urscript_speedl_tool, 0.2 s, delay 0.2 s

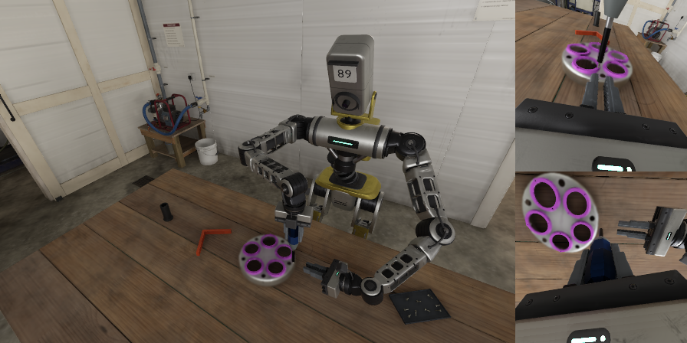R 75 642 595, 0 100 0, 94 0 -33, 33. L 124 774 569, -80 19 57, 58 0 81, 11. Base. Camera 854, -4 54 84, 100 7 0

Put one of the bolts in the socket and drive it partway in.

speedl(in_tool([0.006, -0.145, 0.032, 0.00, 0.00, 0.00]), a=5) # right
rq_move(201) # right
speedl(in_tool([-0.082, 0.063, -0.199, 0.04, -0.82, -0.16]), a=5) # left
rq_move(229) # left
set_base([0.000, 0.000, 0.00])
